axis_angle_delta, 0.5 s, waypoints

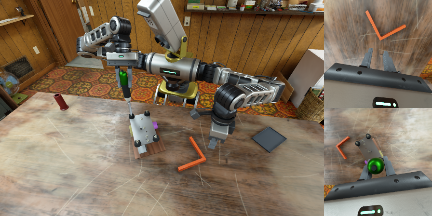R 398 -98 294, 40 14 -90, 34 -94 0, 31. L 460 280 171, 0 0 -100, -100 0 0, 30. Base. Camera 822 219 635, -69 -26 -68, -34 94 -1

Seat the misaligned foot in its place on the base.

right position: 0.0 0.0 -0.2; rotation: -0.50 0.86 0.09 0.3; gripper: 0.0
left position: 0.0 0.0 0.0
base: 0.0 0.0 0.0
